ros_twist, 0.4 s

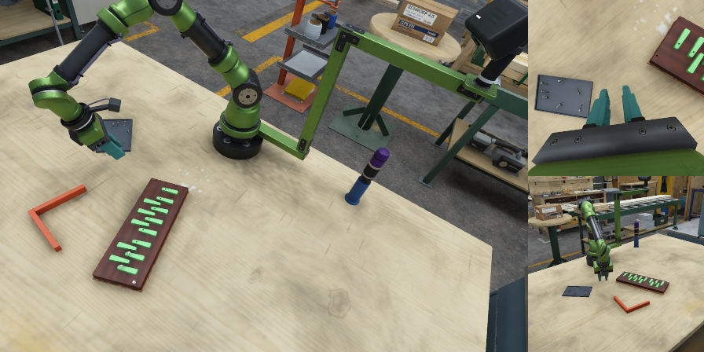R 324 -181 838, -38 19 -90, 45 89 0, 25. Camera 654 378 1460, -62 -24 -74, -53 83 18

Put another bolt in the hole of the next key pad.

twist: {linear: {x: -0.072, y: -0.141, z: -0.021}, angular: {x: -0.35, y: -0.37, z: -1.28}}
gripper: {position: 0.025}
